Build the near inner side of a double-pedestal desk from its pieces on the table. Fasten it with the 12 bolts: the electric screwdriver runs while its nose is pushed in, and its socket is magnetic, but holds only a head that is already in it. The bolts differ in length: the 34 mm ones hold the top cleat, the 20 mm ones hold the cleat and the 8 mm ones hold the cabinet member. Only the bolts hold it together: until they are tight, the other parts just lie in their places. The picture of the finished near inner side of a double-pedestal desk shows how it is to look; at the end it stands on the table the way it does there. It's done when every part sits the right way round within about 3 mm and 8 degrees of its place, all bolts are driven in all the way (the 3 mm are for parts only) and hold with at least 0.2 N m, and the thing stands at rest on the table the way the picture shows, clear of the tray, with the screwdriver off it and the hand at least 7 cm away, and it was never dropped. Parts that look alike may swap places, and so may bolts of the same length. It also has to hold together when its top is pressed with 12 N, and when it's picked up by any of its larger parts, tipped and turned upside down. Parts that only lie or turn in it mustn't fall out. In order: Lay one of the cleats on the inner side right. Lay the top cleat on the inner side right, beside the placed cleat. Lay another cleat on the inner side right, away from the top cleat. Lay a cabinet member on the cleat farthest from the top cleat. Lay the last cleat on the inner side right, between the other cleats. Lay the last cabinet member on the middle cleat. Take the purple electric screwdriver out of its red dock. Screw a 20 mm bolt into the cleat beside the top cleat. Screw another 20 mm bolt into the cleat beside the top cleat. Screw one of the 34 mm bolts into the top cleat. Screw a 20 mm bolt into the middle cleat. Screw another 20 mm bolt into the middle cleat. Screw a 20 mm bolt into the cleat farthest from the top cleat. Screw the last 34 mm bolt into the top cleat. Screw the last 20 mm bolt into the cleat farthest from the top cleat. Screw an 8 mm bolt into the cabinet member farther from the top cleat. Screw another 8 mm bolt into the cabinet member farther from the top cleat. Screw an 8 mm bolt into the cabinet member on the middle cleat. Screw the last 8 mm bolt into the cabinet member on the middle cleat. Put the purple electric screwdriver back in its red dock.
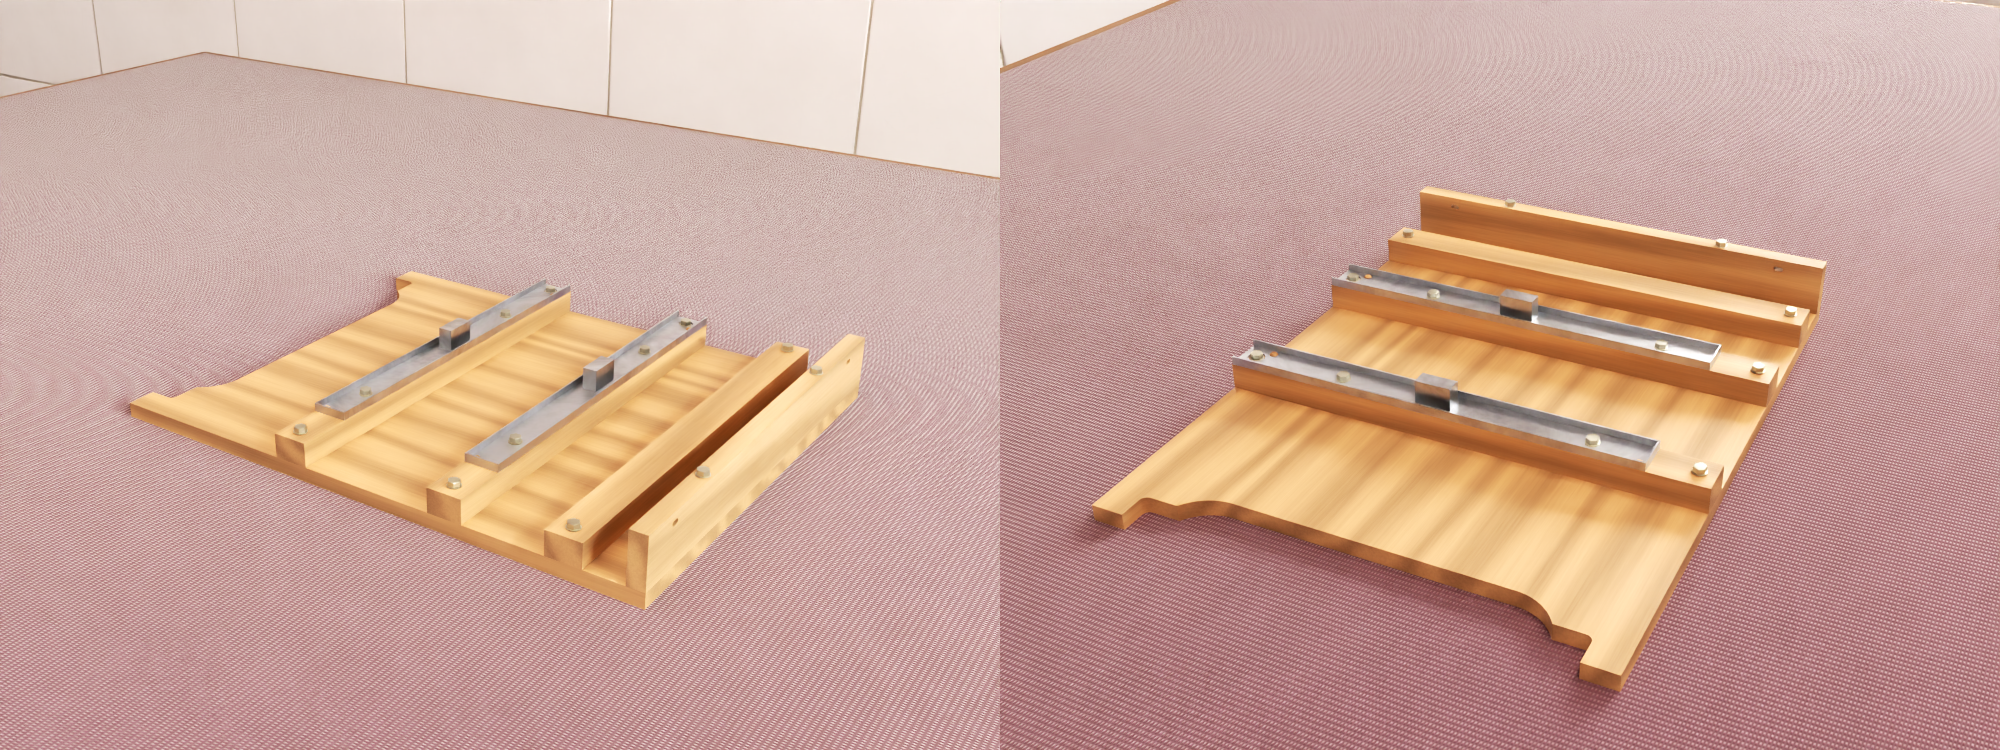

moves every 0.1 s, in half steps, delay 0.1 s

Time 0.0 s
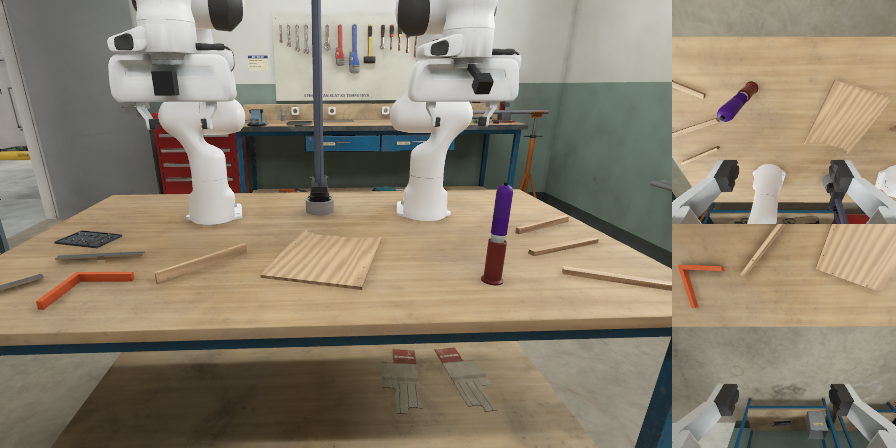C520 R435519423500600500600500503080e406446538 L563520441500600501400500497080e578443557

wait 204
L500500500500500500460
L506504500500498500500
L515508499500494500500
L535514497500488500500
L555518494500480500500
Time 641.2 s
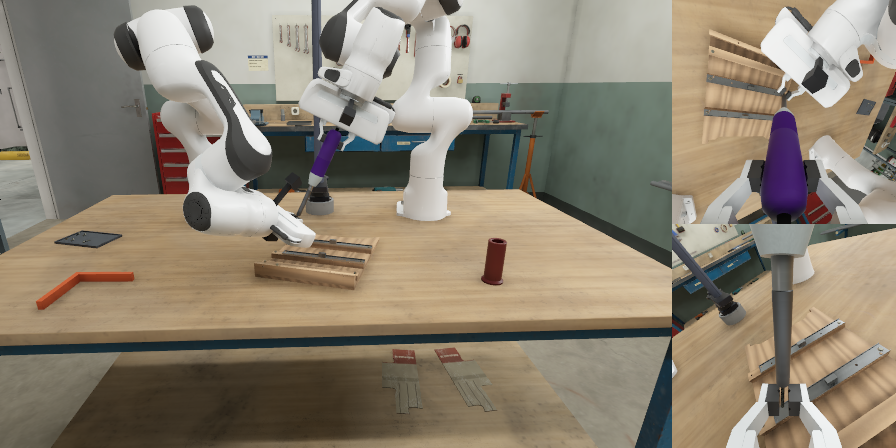C520 R480577470553533578571533438014e405475498 L500533470457590499410457497033e570443570

hold
R500500500500500500497 L500498500
hold
hold
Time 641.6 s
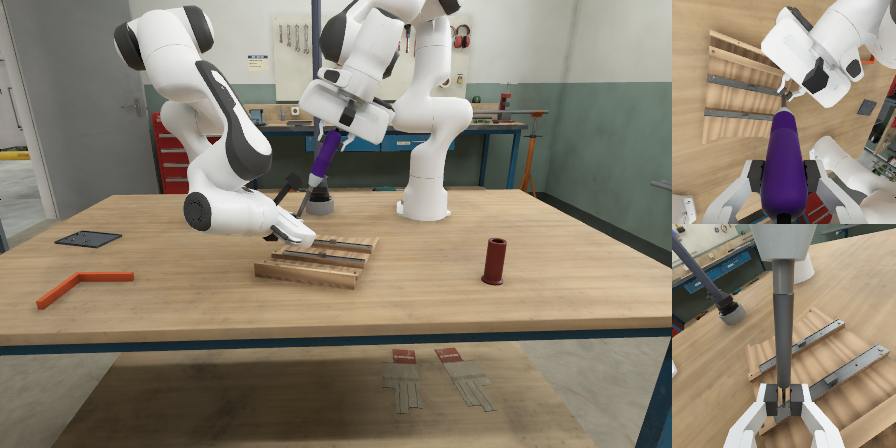C520 R481577470553533578572533438010e405475498 L500533470458591499409458497033e570443570

R499500498
R496496493
R490494484
R482490479499500498500
R474490473497500497500
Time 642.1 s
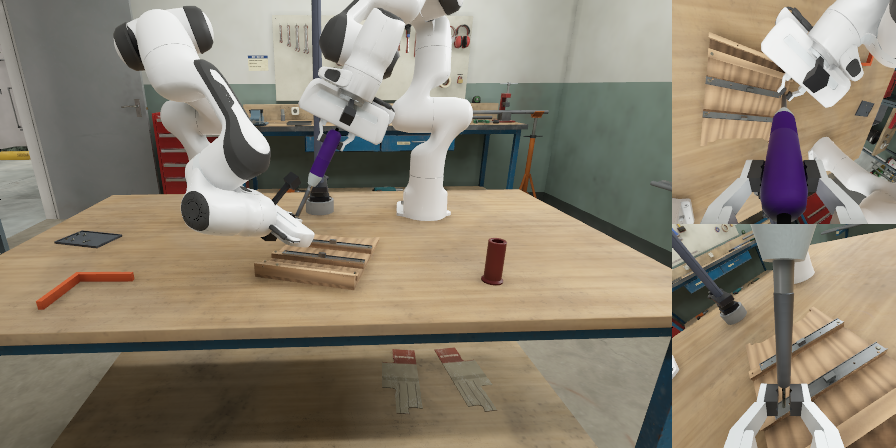C520 R480576468553533579572532438009e405475498 L500533470456590497410456497033e570443570

R464492476492498494504 L502500495504502492500
R458496487486494490505 L502500480502502489500
R456500502480490484500 L500500464501500485500
R455506509475488481500 L497502448501500478500
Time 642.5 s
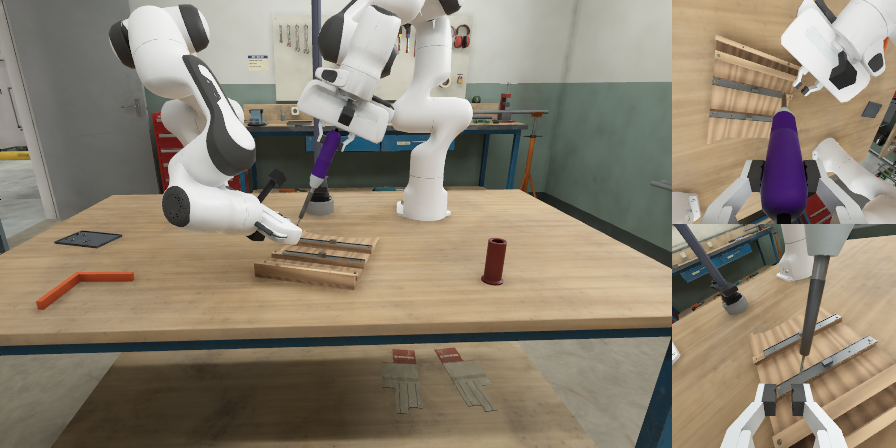C520 R471575465552536577576520439010e401473499 L501534466464593499407464497033e569443566

R449510513472486480500 L496504434502500474500
R451508517472486480500 L496506427500500470500
R448508516473486482500 L498508427500500470500
R451508517473484482500 L496510432499502473500
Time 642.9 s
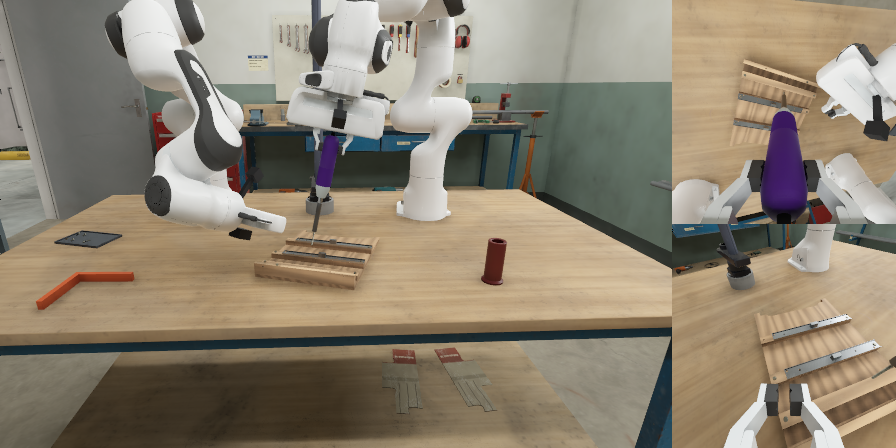C520 R462577468551543574583499444010e399469503 L500535454483599500402483496033e569445552

R450508515473482482500 L496516444499502479500
R450508515473482482500 L497518461499500485500
R448508516475482483500 L499516477499500492500
R446506516475482483500 L497512491499500496500
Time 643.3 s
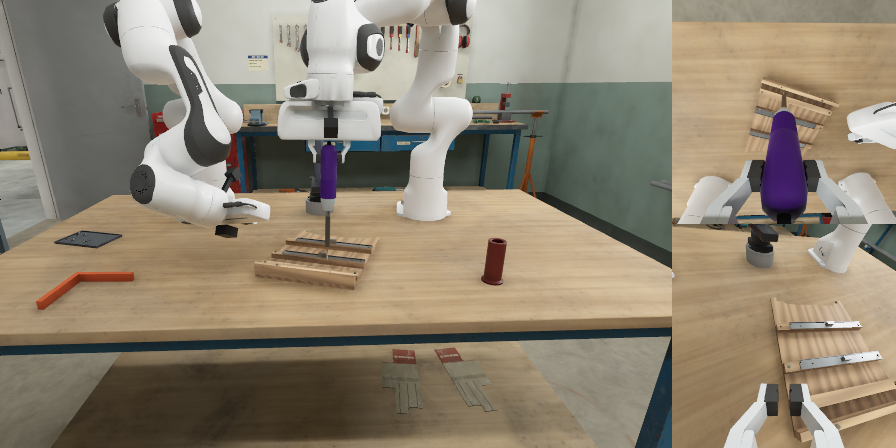C520 R450579471548551571588474459010e395463509 L500539443499600500400499496033e568451535

R448504516473480484500 L499508498
R448506516473480484500
R451506517473478484500
R448506516473478484500
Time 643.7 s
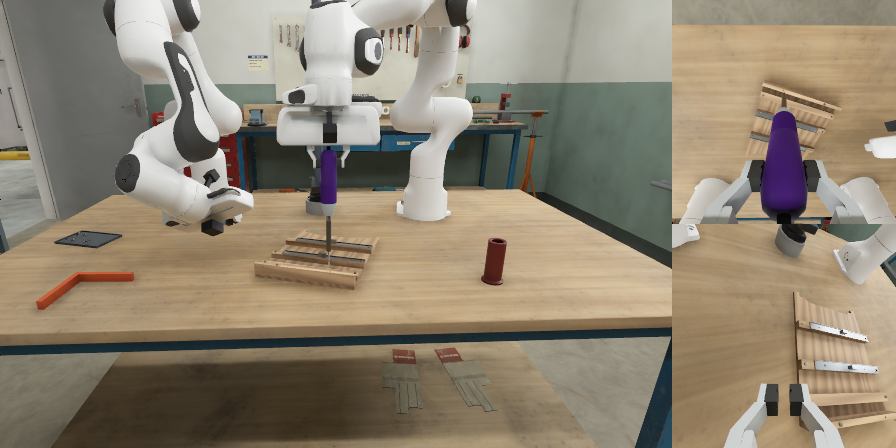C520 R440580474546558568588458476010e394459513 L500540442499600500400499496033e568451535

R449506517476478485500
R447508518476478485500
R449508517476478485500
R449508513476478485500
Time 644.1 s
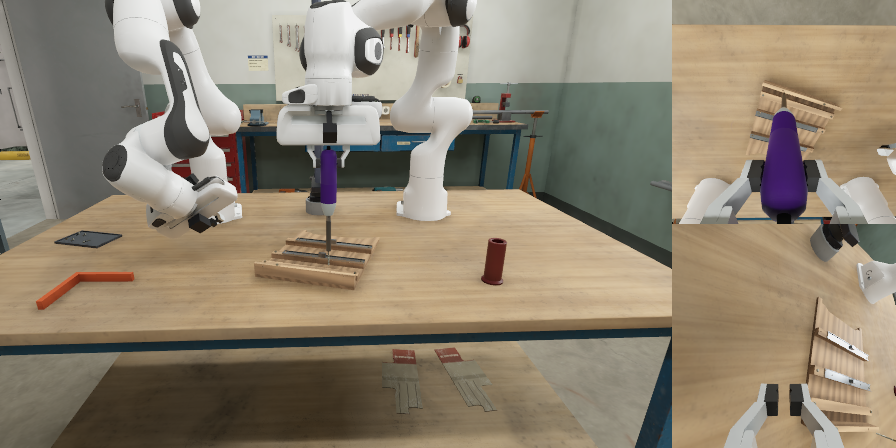C520 R429581478543565563584445500010e392456519 L500540442499600500400499496033e568451535

R452508514477476487500
R451508517477474487500
R449508517477474487500
R447508518477476487500
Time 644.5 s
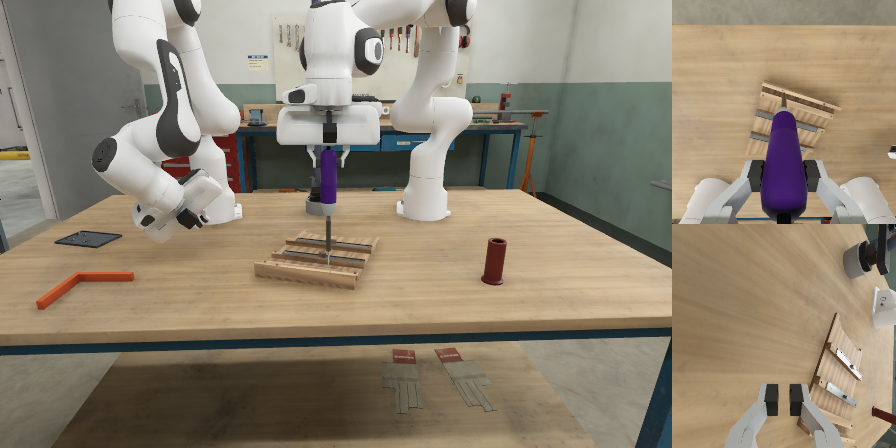C520 R419583481539571559575438524010e391453524 L500540442499600500400499496033e568451535

R449508517477474489500
R451508517477474489500
R450506515477474489500
R450506515477472489500
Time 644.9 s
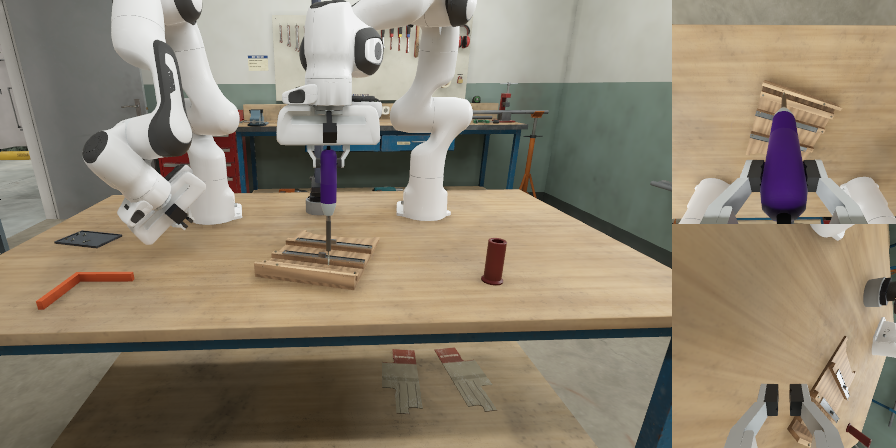C520 R408585484536577553562438548010e391450529 L500540442499600500400499496033e568451535

R450506515478472491500
R450508515480472490500
R450506515480472490500
R449508517480470492500
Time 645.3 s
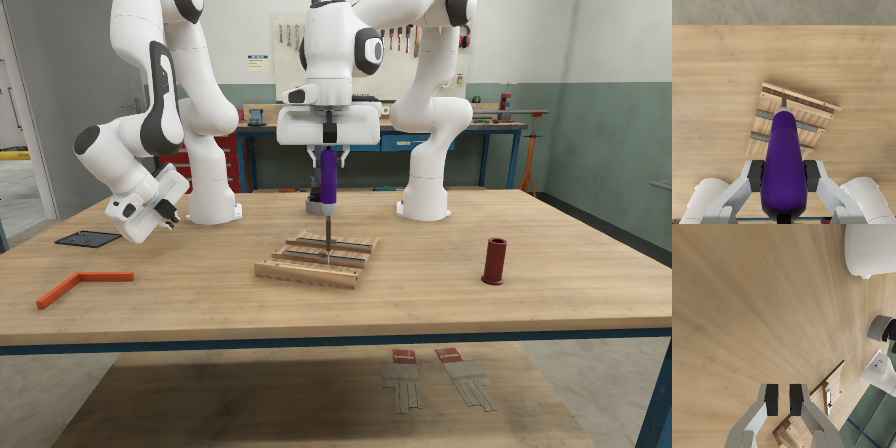C520 R396586488531583547541444571010e391448535 L500540442499600500400499496033e568451535

R448506516478470493500
R448508516480470492500
R450508515481470494500
R449508517481470494500
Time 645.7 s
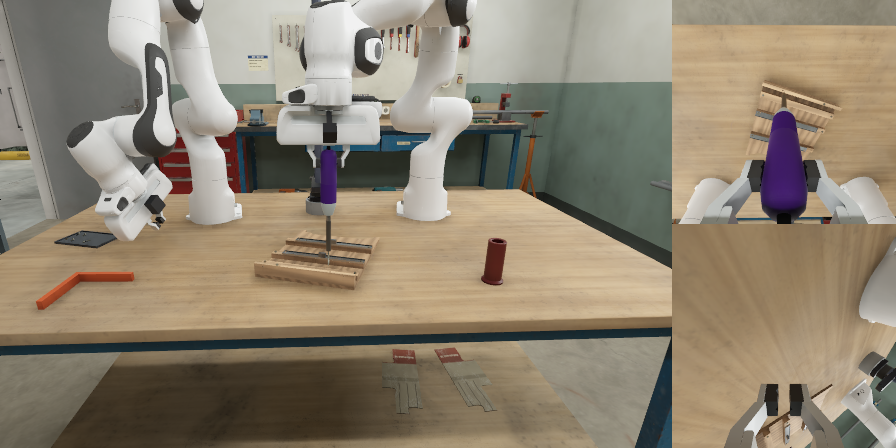C520 R385588491527587541520454586010e390447538 L500540442499600500400499496033e568451535

R449506517481470494500
R450508519482468496500
R451508517482468496500
R449506517484468495500
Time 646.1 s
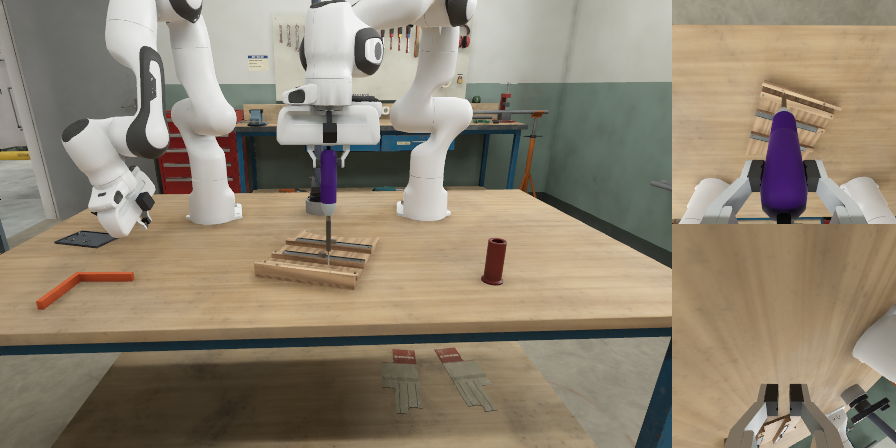C520 R375590495522591534497466594010e389446541 L500540442499600500400499496033e568451535

R448506516484468497500
R448508516484468497500
R450508515484468497500
R450508515485468499500
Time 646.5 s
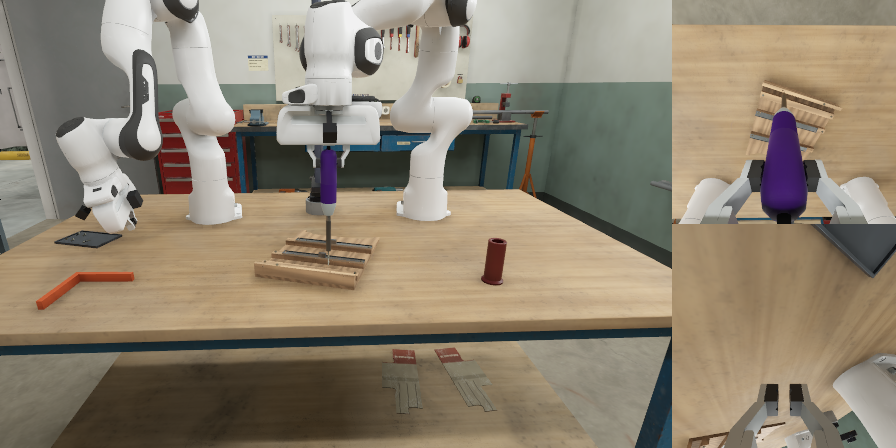C520 R365591498519594528476476594010e388446542 L500540442499600500400499496033e568451535

R450508515485466499500
R450508515485466499500
R450508515485466501500
R448508516485466501500
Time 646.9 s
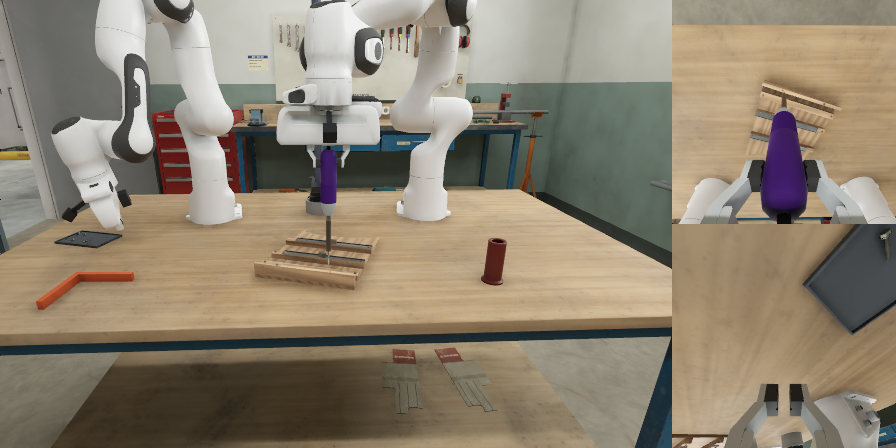C520 R353593501513597521449489585010e384446543 L500540442499600500400499496033e568451535

R448508516485466501500
R446506516486466503500
R448506516486466503500
R448506516486466503500
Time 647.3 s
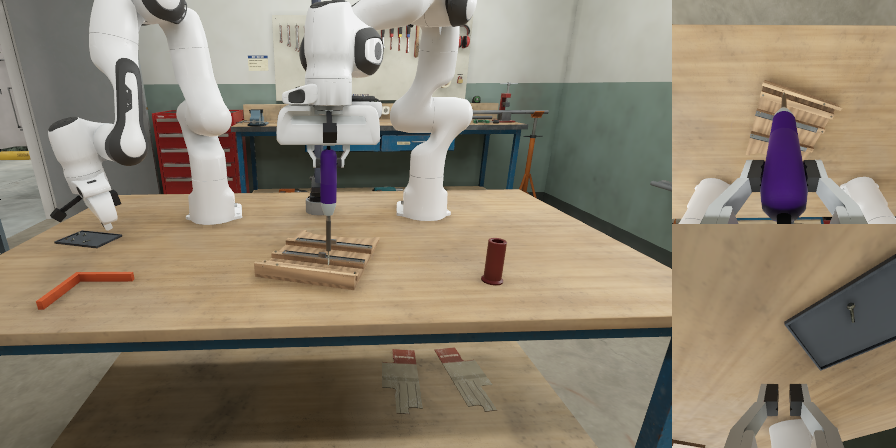C520 R343594504509599514431496572010e380447543 L500540442499600500400499496033e568451535

R450506515489466504500
R449508517489466506500
R451510517489468506500
R453512516489468504500
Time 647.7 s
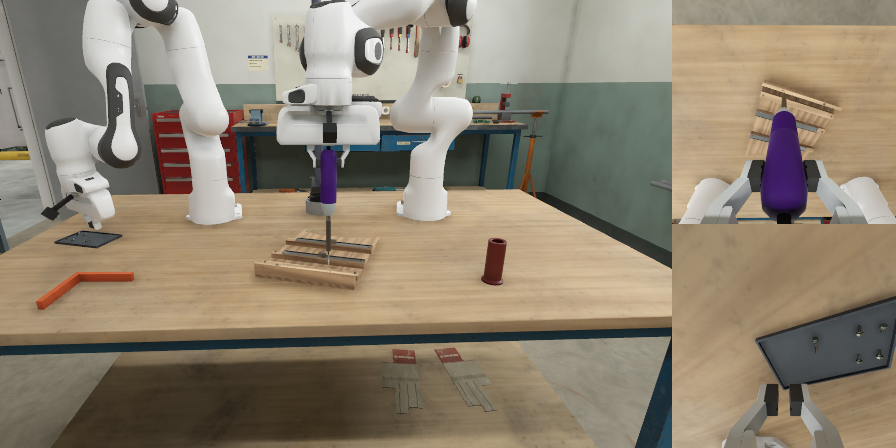C520 R332596508503600506413500550010e374449544 L500540442499600500400499496033e568451535

R460514514491474503500e461514509
R470520510495480504500
R481522506497488503500e461516505
R492518503
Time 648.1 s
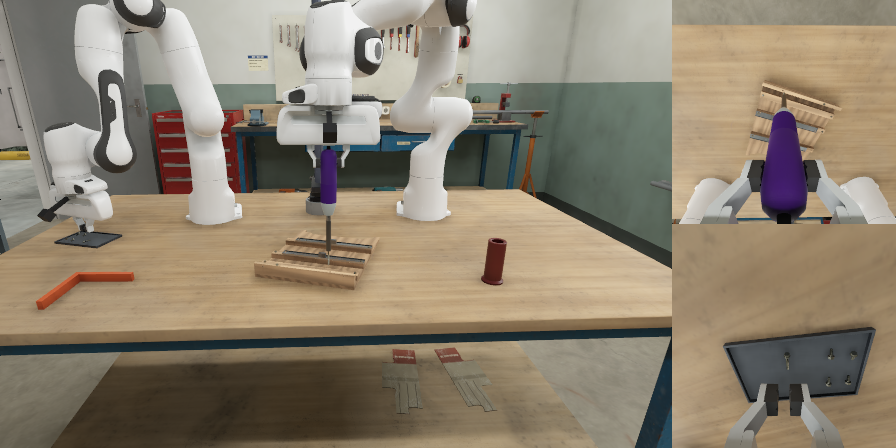C520 R325599510501600502407500536010e368451545 L500540442499600500400499496033e568451535

R498512501498500501500
hold
hold
hold
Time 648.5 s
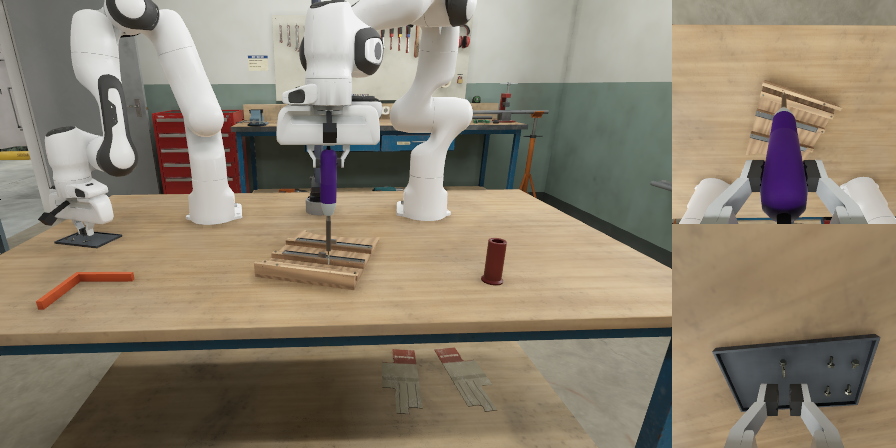C520 R325601510500600501406500535010e364453545 L500540442499600500400499496033e568451535

hold
hold
hold
hold
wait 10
